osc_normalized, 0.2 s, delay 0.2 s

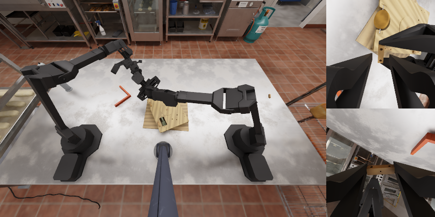R 368 116 905, 76 41 -51, -63 67 -39, 33. L 386 134 931, -33 -42 -85, -76 -41 50, 22. Head 0 60. Camera -93 0 1412, 50 0 -87, 0 -100 0

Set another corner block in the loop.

[0.000, 0.000, 0.000, 0.000, 0.000, 0.000, 0.29, -0.005, -0.008, -0.020, 0.003, 0.005, 0.004, 0.24, 0.000, 0.000]
